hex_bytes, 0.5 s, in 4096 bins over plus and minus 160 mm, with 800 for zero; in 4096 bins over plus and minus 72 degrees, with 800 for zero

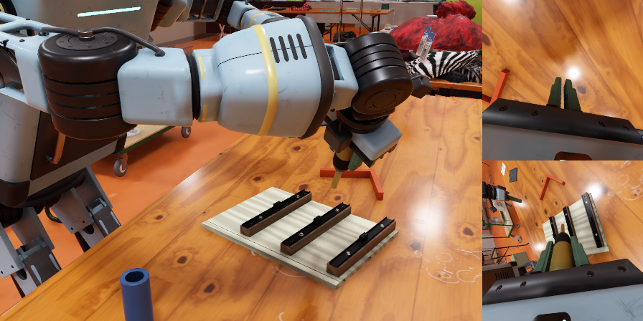R 158 258 673, 4 72 69, 58 54 -61, 32. L 128 396 1196, 0 100 0, -25 0 97, 7. Base. Camera 471, -1 37 93, 100 2 0

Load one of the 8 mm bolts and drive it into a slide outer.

86182484E81C8107DEFFF7C588180B800800810EC1800800800
